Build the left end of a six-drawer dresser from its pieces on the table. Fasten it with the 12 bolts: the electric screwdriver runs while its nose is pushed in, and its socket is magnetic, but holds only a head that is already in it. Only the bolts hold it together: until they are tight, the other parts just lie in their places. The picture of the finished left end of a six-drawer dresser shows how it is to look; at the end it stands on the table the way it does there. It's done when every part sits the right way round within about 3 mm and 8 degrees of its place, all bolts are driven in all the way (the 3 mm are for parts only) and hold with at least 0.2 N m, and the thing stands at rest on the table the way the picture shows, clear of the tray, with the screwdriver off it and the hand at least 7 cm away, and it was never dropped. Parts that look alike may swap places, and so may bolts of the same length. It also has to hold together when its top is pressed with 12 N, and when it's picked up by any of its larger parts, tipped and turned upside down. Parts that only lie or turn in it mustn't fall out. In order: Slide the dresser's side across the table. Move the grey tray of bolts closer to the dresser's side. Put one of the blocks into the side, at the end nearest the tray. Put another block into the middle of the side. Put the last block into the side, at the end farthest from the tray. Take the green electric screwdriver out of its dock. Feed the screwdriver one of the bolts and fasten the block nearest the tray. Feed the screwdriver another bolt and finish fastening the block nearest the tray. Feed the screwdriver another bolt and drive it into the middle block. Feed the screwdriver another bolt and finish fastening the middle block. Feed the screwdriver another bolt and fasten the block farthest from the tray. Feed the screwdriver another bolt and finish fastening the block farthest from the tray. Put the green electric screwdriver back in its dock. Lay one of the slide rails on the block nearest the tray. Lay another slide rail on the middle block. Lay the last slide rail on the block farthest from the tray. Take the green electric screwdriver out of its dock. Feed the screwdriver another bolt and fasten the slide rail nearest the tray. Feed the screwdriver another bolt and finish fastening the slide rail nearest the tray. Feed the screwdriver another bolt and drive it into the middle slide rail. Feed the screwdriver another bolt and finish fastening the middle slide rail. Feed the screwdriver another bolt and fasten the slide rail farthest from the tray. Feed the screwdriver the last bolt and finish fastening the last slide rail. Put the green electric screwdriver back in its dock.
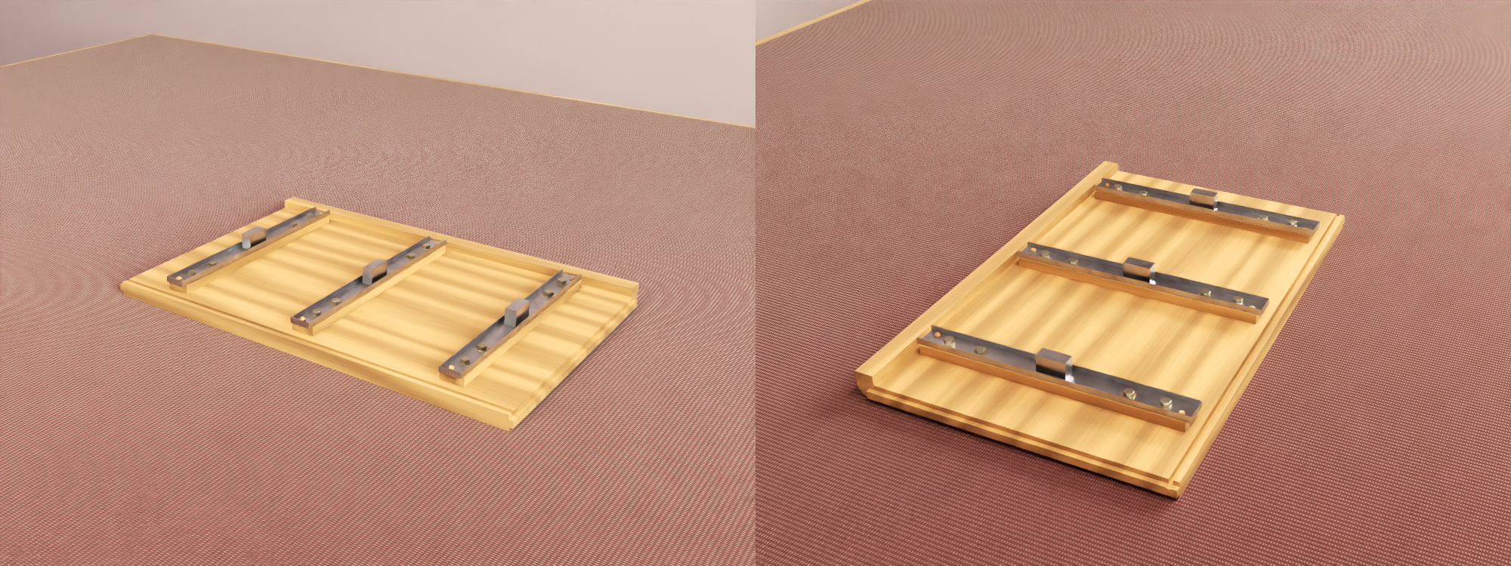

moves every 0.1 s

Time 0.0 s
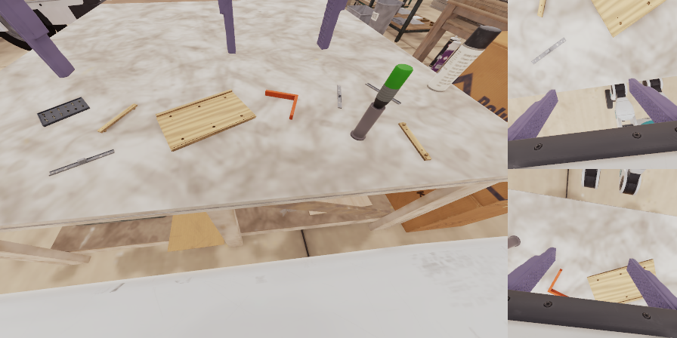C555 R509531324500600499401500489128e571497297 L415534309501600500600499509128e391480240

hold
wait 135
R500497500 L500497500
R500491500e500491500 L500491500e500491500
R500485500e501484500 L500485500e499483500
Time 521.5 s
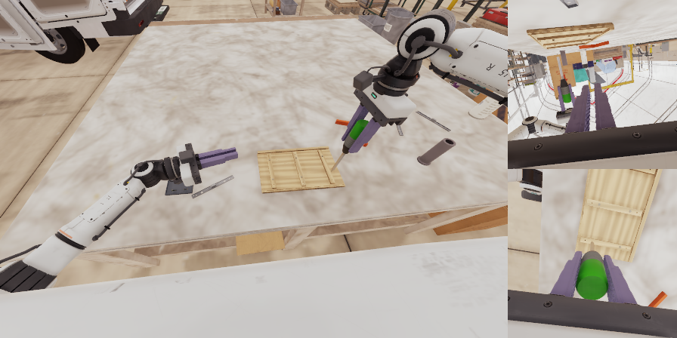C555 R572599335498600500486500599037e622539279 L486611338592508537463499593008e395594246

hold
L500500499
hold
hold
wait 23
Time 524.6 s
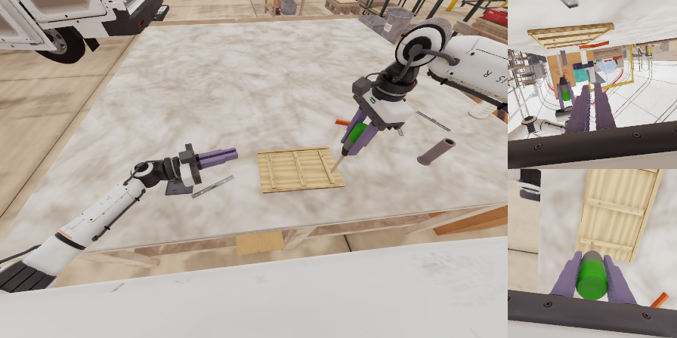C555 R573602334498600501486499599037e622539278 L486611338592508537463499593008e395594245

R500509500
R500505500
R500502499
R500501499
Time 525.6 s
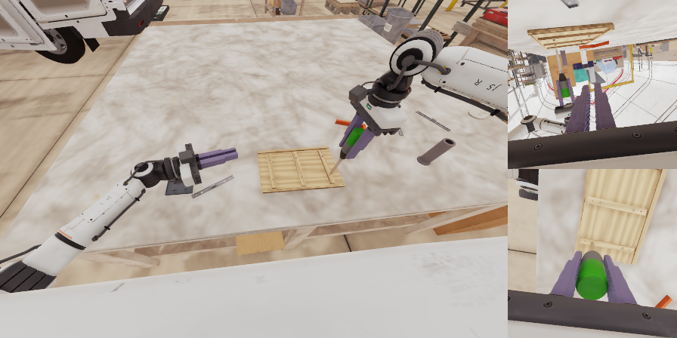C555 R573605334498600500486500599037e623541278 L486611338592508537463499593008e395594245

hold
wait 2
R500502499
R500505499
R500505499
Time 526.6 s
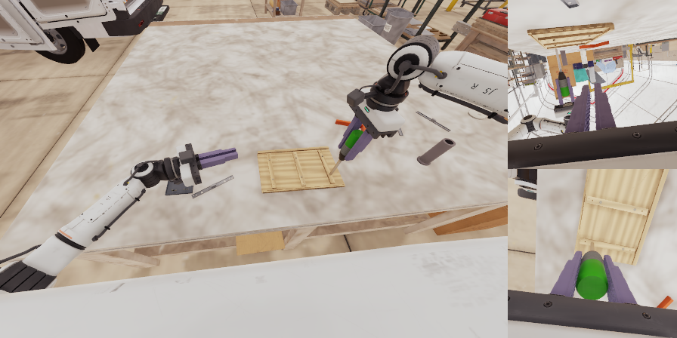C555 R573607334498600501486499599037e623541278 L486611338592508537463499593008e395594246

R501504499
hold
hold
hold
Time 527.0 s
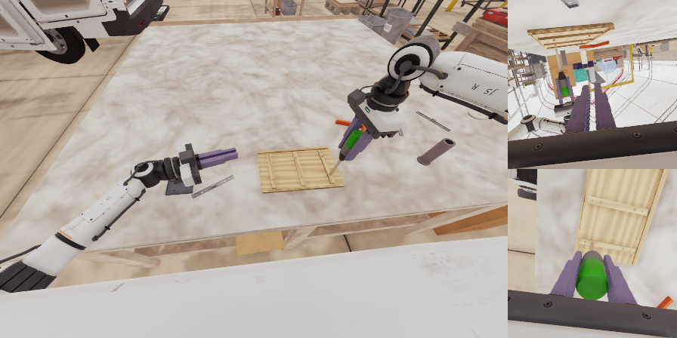C555 R573607334498600501486499599037e623541278 L486611338592508537463499593008e395594246

hold
hold
R500503499
Re499510500
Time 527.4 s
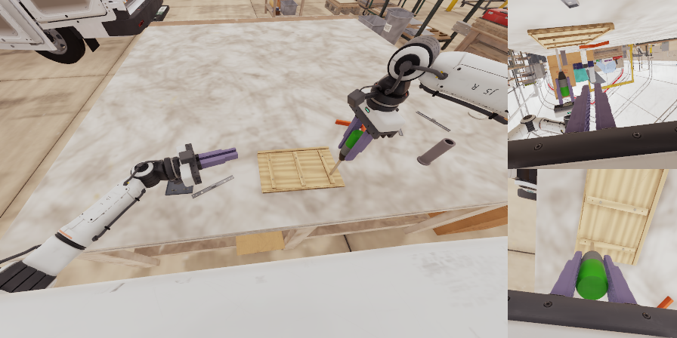C555 R573607334498600501486499599037e623541278 L486611338592508537463499593008e395594246

R500504499
hold
hold
R499503499
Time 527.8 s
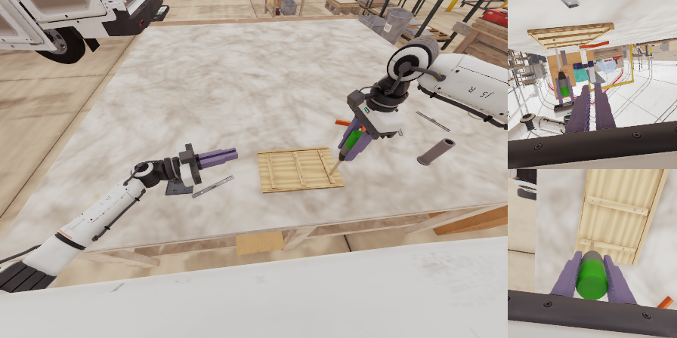C555 R573607334498600501486499599037e623544278 L486611338592508537463499593008e395594246

hold
R499504499
hold
R500503499
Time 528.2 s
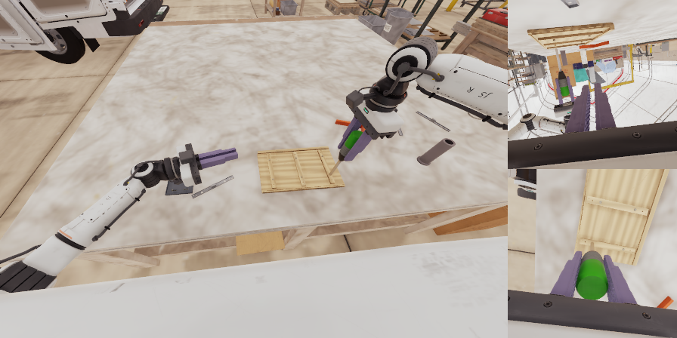C555 R573608334498600501486499599037e622544278 L486611338592508537463499593008e395594246

R500503499
hold
R500504500
hold
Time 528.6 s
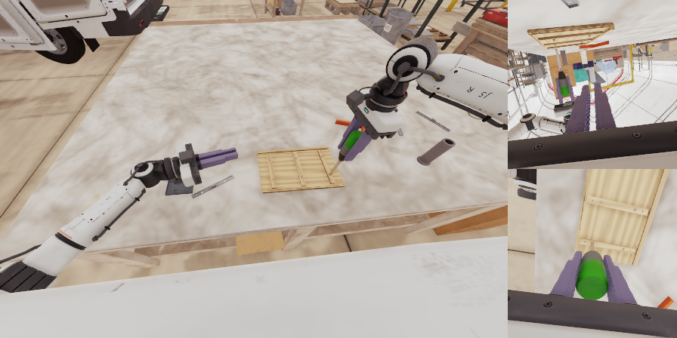C555 R573608334498600500486499599037e623544278 L486611338592508537463499593008e395594246

hold
R499504499
hold
hold
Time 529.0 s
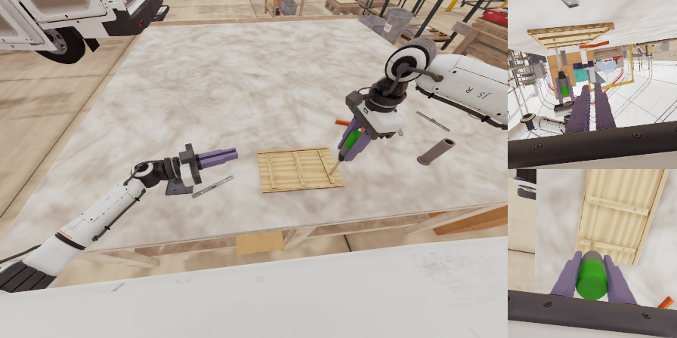C555 R573608334498600501486499599037e622544278 L486611338592508537463499593008e395594246

R500503499
hold
hold
hold
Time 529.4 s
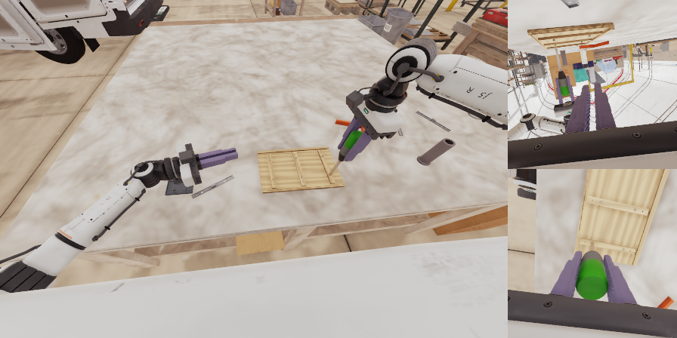C555 R573608334498600501486499599037e622544278 L486611338592508537463499593008e395594246

Re498516499
hold
R500504499
R500504499
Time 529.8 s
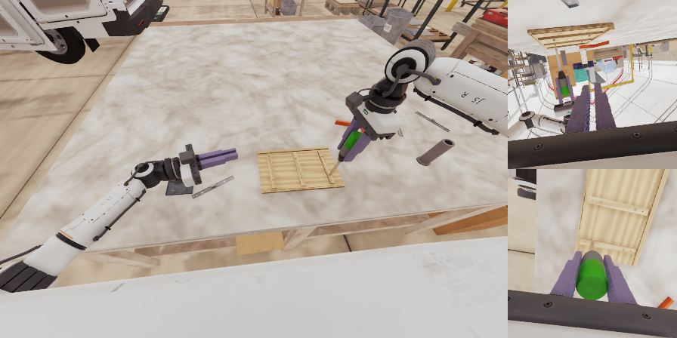C555 R573608334498600501486499599037e622548278 L486611338592508537463499593008e395595246

hold
hold
R499504499
R499505499
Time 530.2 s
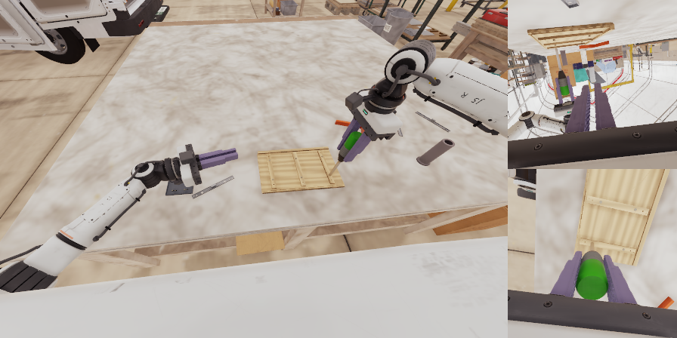C555 R573609334498600501486499599037e622548278 L486611338592508537463499593008e395595246

hold
R500504499
hold
hold
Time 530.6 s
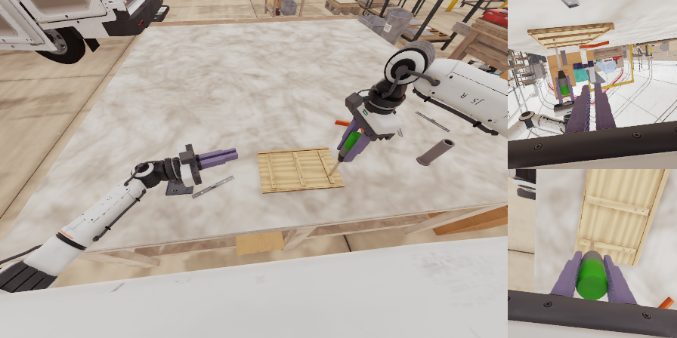C555 R573609334498600501486499599037e622549278 L486611338592508537463499593008e395595246

hold
hold
hold
hold
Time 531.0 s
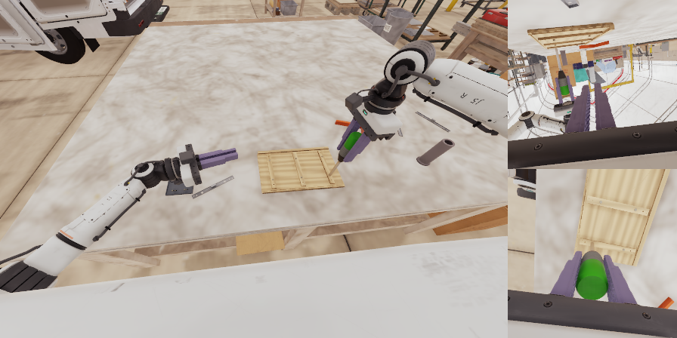C555 R573609334498600501486499599037e622549278 L486611338592508537463499593008e395595246

R500504499
hold
hold
R500505499
hold
R500504499
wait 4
Re498515499
hold
R500501500
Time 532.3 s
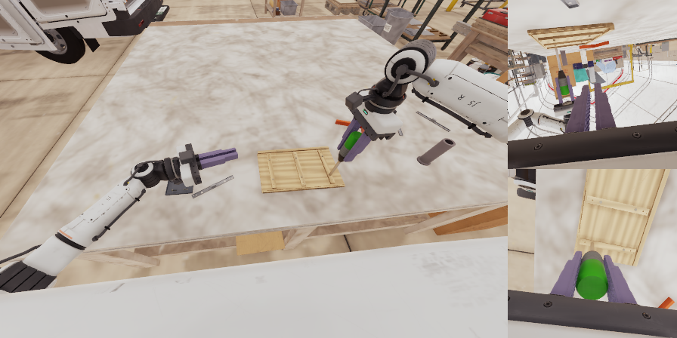C555 R573608334498600501486499599037e621552278 L486611338592508537463499593008e395594246

R500495500
R500495500
R500495500
hold
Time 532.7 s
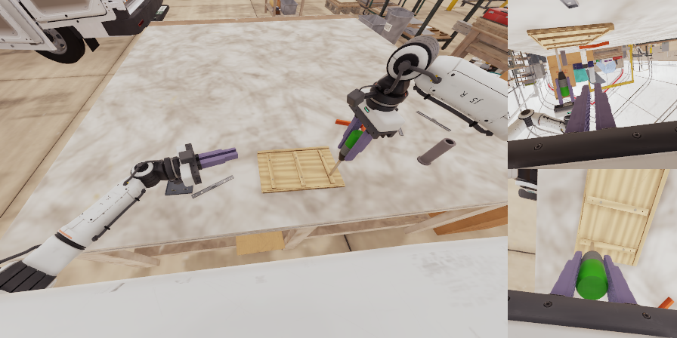C555 R573607334498600500486500599037e621551278 L486611338592508537463499593008e395594245

hold
R500498500
hold
hold
hold
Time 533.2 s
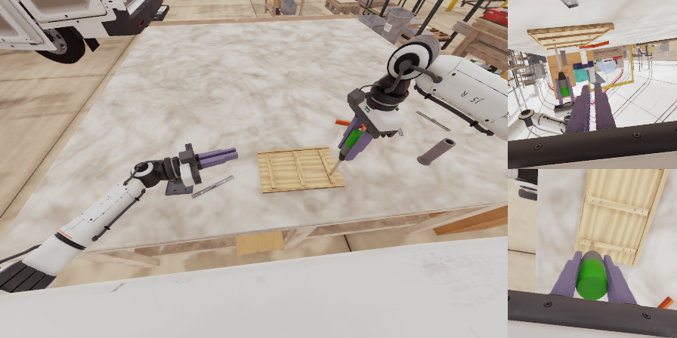C555 R573607334498600500486500599037e621551278 L486611338592508537463499593008e395594245

hold
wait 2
R499499505496500500500
R499499513489500499500
R498500519484500498500
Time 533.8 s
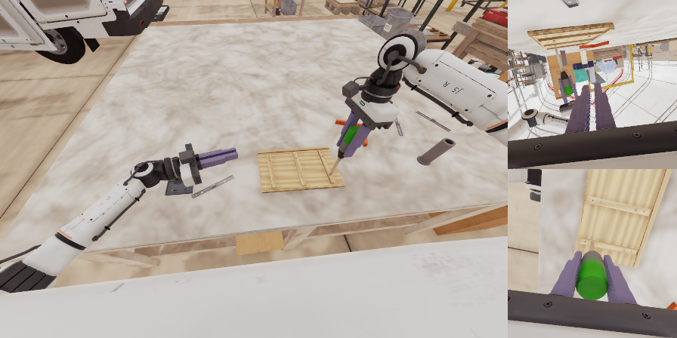C555 R572607338498599488486512598037e616552283 L486611338592508537463499593008e395594245

R497502520483500498500e462493536
R497503518484500499500
R498502518486500499500e458488530
R498500514490500499500
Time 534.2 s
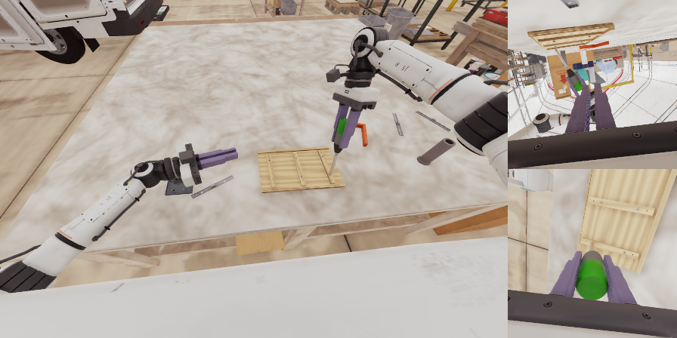C555 R572608346501593463487537592037e597548299 L486611338592508537463499593008e395594245

R499494509496500499500e481488511
R500487503
R501478499503500501500e510484497
R501470496506500501500e521477491
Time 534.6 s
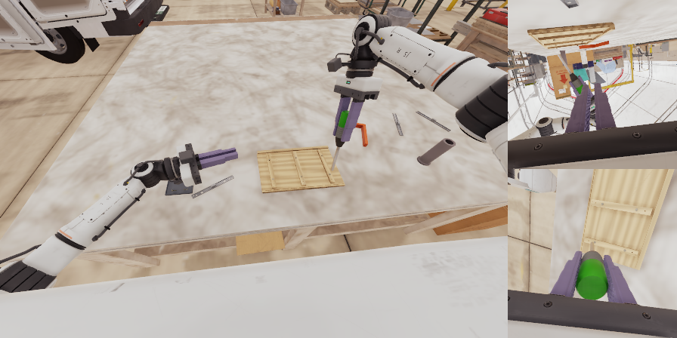C555 R572602347501593464487535593037e595543301 L486611338592508537463499593008e395595245

R501465491510500501500e531471483 Le499500500
R501461485512500501500e537468476
R502459480513500502500
R502458480514500502500
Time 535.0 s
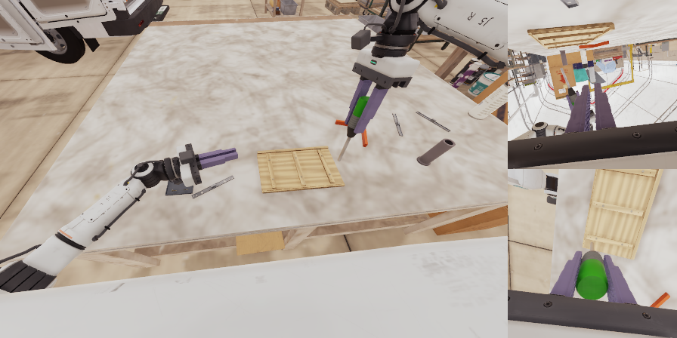C555 R572585340499599484486515598037e610531291 L486611338592508537463499593008e395594246

R502462482513500502500
R501469486511500501500
R501478489507501501500
R500487494504501501500
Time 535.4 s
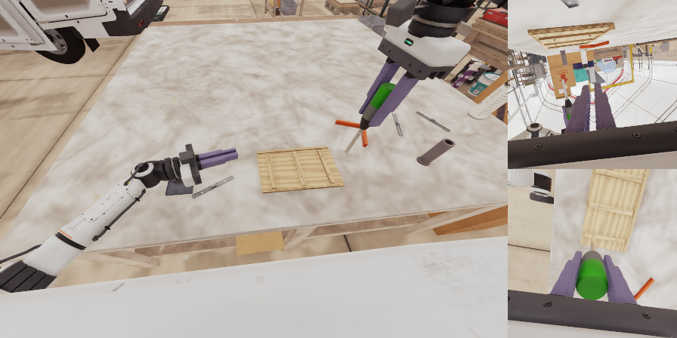C555 R573573334498600499486500599037e620528281 L486611338592508537463499593008e395594246

R500495498e502496496
hold
hold
hold
hold
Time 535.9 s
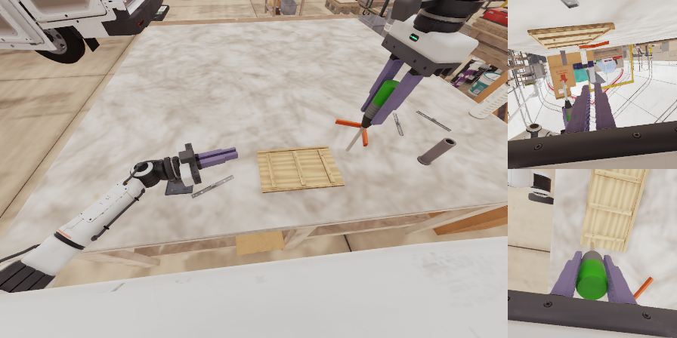C555 R573572334497600500486500599037e620526280 L486611338592508537463499593008e394594246

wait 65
L500500500500500500540
L498501500499499503540
L496502500497499507540
L493503500495499512540
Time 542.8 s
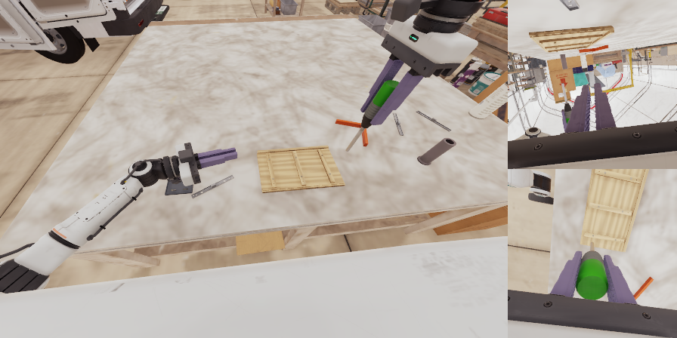C555 R573572334497600500486500599037e620526280 L486611338592514538462499592008e392592246

L492506499493498518540
L489507497490498523540
L486507496488497527540
L485508495486496529540
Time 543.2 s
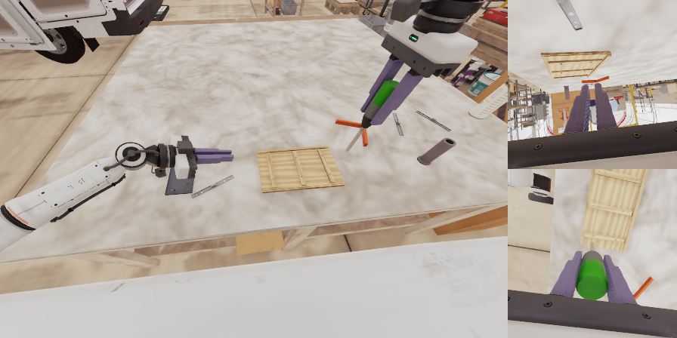C555 R573572334498600500486500599037e620526280 L482614337580548536460498591021e381572255

L484508493485496529540
L483508493485496530540
L483507491485496530540
L484505489484496530540
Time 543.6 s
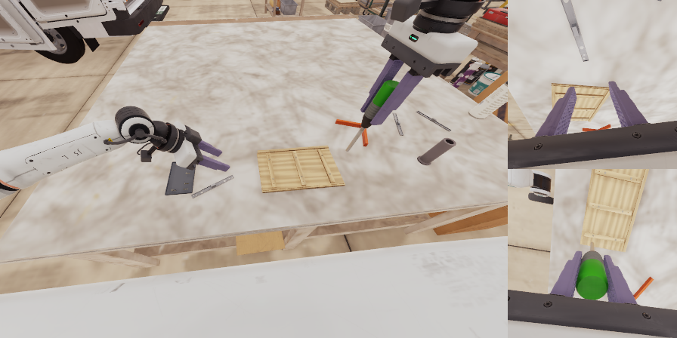C555 R573572334498600500486500599037e620526280 L474617333547584525455498589069e384557269

L485504487484496529540
L488502486485497526540
L490501487487498522500
L493500490491498516500
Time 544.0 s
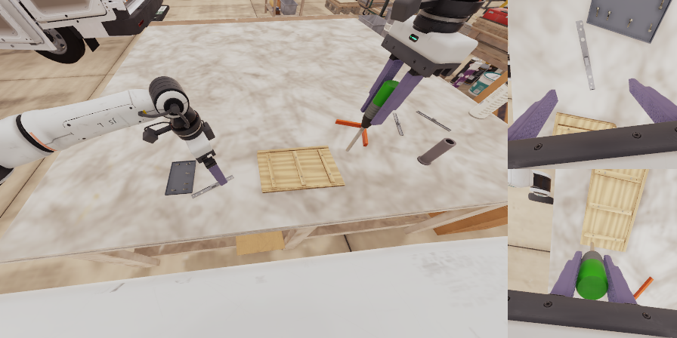C555 R573572334498600500486500599037e620526280 L468619328509599507451499587128e398549283

L496500493494499510500
L498500496497500505500
hold
hold
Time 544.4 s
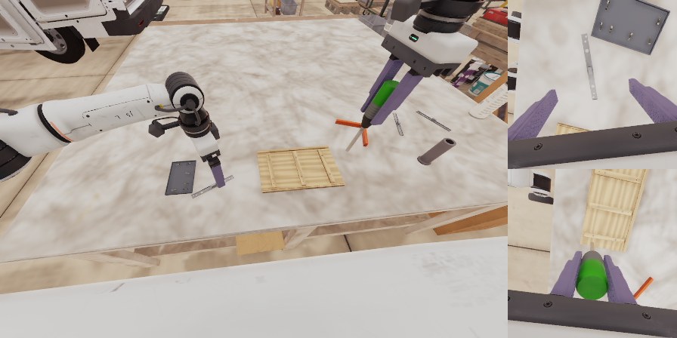C555 R573572334497600500486500599037e620526280 L467619326500600502450498587128e403548286

hold
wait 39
L500502500500500500460
L498507499500500500460
L496515497500500500460
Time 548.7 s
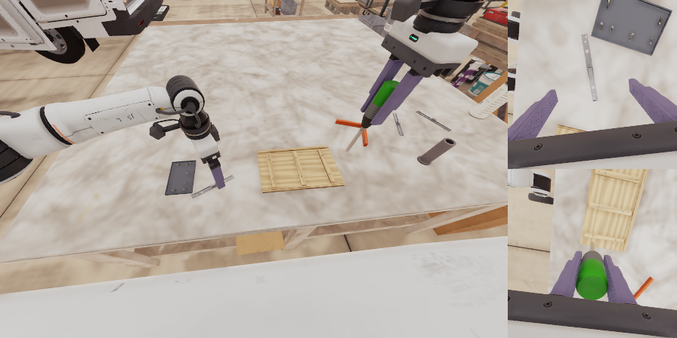C555 R573572334497600500486500599037e620526280 L467621326500600502450498587127e402549286

L494525495
L494530495500499500460
L494530495500499500460
L495526496500500500460
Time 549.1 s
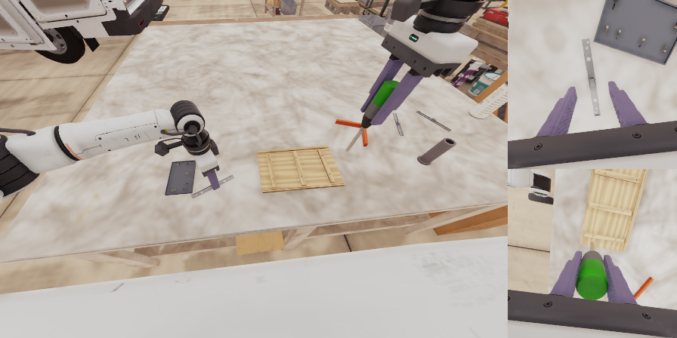C555 R573572334497600500486500599037e620526280 L464634324499600501450499586047e401554284

L497520498500500500465
L498514499
L499510499
L499507500
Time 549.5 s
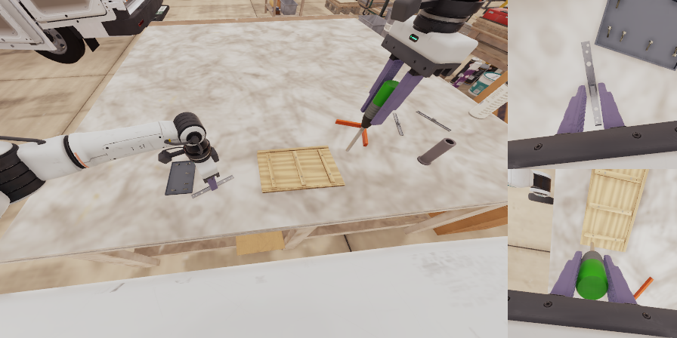C555 R573572334497600500486500599037e620526280 L463640323499600501449499586022e401558283

L500505500
L500503500
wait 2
L500500500500500500478
hold
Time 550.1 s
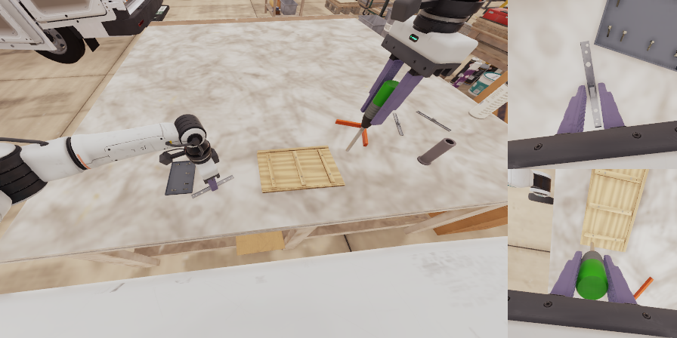C555 R573572334497600500486500599037e620526280 L463641323499600501449499586022e401558283

hold
hold
hold
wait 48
R497498501500501500500 L500498499
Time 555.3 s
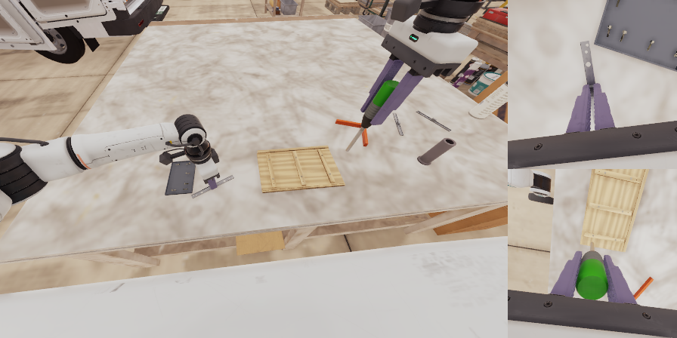C555 R573572334497600500486500599037e620526280 L463641323499600501449499586007e401558283

R493499502501503500500 L499494499
R487499506501505501500 L498486500
R481498510501508501500 L497479500500502500500
R475498513502511501500 L491473500500505500500
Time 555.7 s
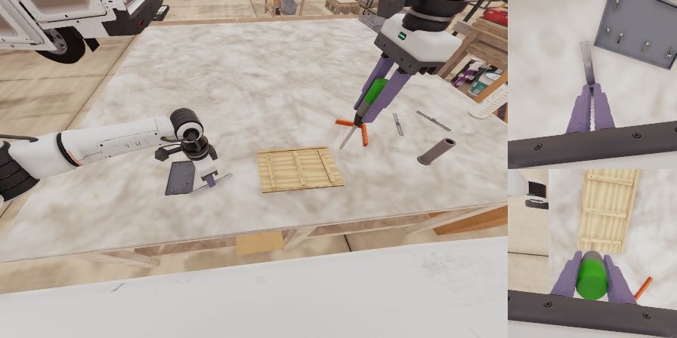C555 R567572337497600501495499600037e617525283 L462635323500600502451498587007e400556283

R471498514502513501500 L482470499499509500500
R469497513502513502500 L473472498499515500500
R468497513503514502500 L465477498500519500500
R468496513503514502500 L458481496500522500500
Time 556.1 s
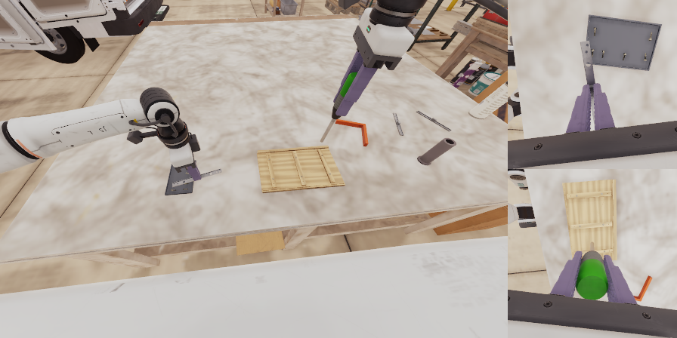C555 R554572343495600505516496599037e609524290 L451623323500600502470498595007e390549278

R467496512503514501500 L455483495499525500500
R467496511503514501500 L455484493499526500500
R467496510503514501500e478492512 L455484491500526500500
R467496508503514501500 L456484488500526501500
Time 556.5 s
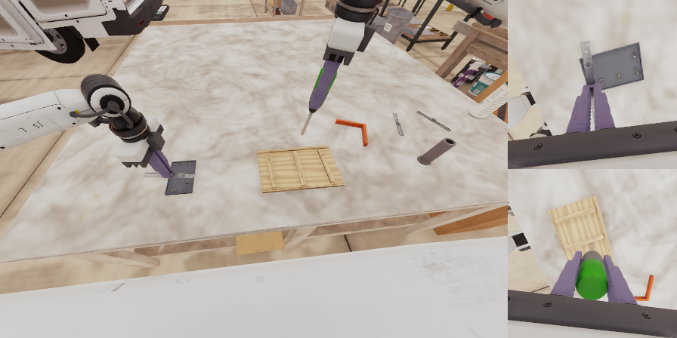C555 R539570348495599510537492593037e599521297 L430616319501600502509498600007e378544265

R466496506503513501500 L457482486499526501500
R471496505503511501500 L458482484499527500500
R477497504502510501500 L458482482500527500500
R484497503502507501500 L459483479500527501500
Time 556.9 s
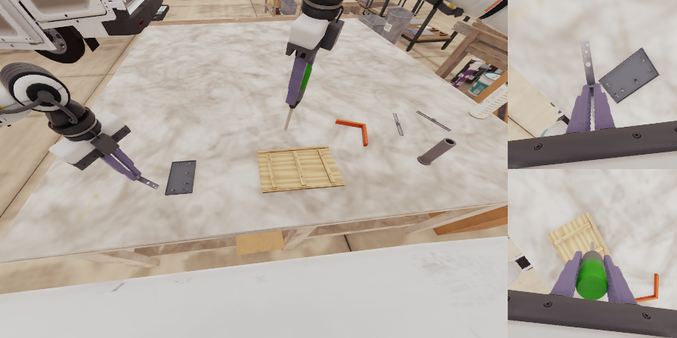C555 R526569350497599514553490584037e589519301 L411608313501600501548498588007e369540250

R489498502501504500500 L461484476499527501500
L463484474499527500500
L465483474500527500500
R500498499 L470485477500524501500
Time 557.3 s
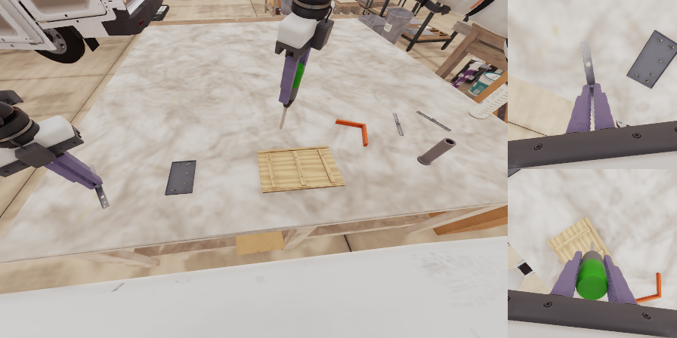C555 R523569351497599515556489582037e587518302 L393601302502600501580498560007e364538233

L476488481499520501500
L482492486499514501500
L489494491500508500500
L495496495500504500500
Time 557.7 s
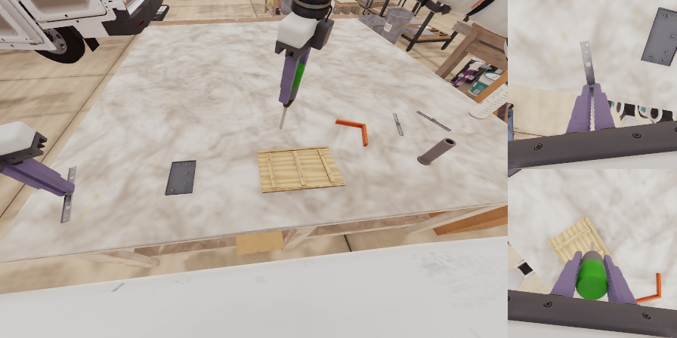C555 R523569351497599515556489582037e587518302 L385596296501600501591499541007e363537225

hold
hold
hold
hold
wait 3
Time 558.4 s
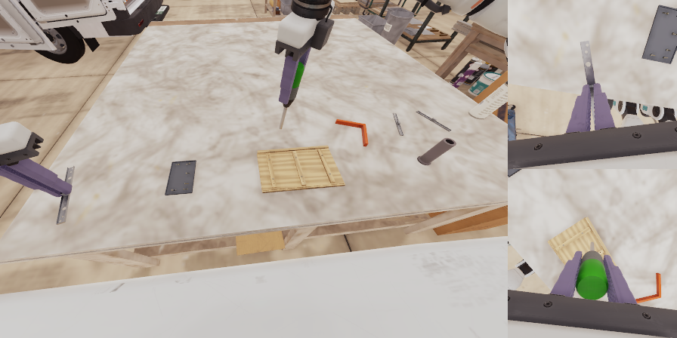C555 R523569351497599515556489582037e586518302 L384596295501600501592499540007e363537224

R501499500 B500500498
R503499499500501500500 L502500502500501500500 B500500492
R508499498500502500500 L505500506500502500500 B500500485
R512499498500503500500 L507500510500502500500 B500500479
